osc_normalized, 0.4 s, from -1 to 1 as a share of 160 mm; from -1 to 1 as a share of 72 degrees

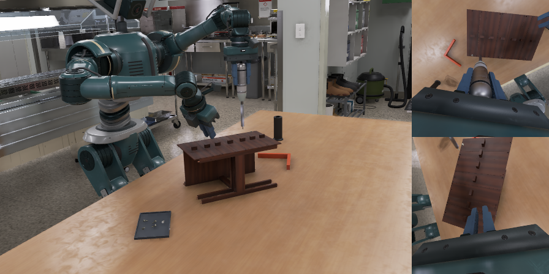R 504 -188 222, 1 55 -83, 97 -21 -13, 11. L 509 40 348, 0 -1 -100, -72 -69 1, 34. Base. Camera 1140 -1267 595, -49 82 -29, 86 50 -5

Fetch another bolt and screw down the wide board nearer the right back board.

[-0.141, -0.582, -0.150, -0.146, 0.044, -0.088, 0.79, -0.009, -0.008, -0.051, 0.008, -0.001, -0.001, 1.00, 0.000, 0.000, 0.000]
